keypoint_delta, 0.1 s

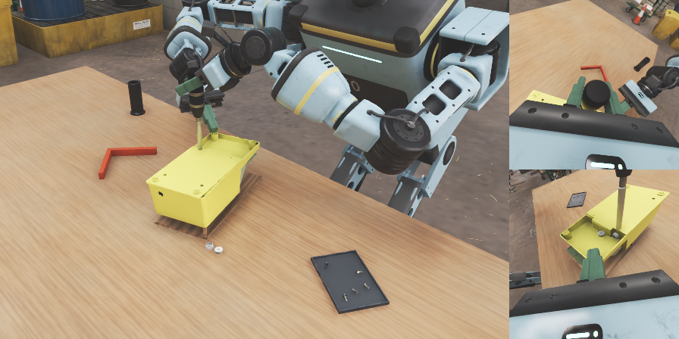R -102 529 1109, 37 48 -79, -90 -2 -43, 0. L -146 386 1015, -79 51 33, 34 -8 94, 32. Base. Camera 656, 0 51 86, 100 0 0

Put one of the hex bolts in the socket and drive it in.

R499511499502507506502508505 L496505491492506474514502533 B500500500
